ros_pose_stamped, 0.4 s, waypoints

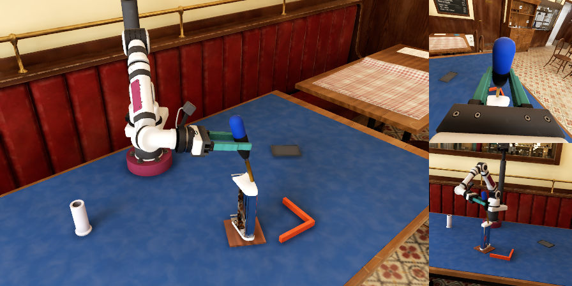R 354 -334 318, 94 30 -18, 31 -95 0, 34. Camera 354 -1134 804, -8 85 -52, 100 9 0
pose: {position: {x: 0.3537, y: -0.3341, z: 0.3181}, orientation: {x: -0.758, y: -0.120, z: -0.633, w: 0.100}}
gripper: {position: 0.0343}

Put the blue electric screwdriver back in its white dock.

pose: {position: {x: 0.3461, y: -0.3367, z: 0.3177}, orientation: {x: -0.738, y: -0.117, z: -0.657, w: 0.103}}
gripper: {position: 0.0003}
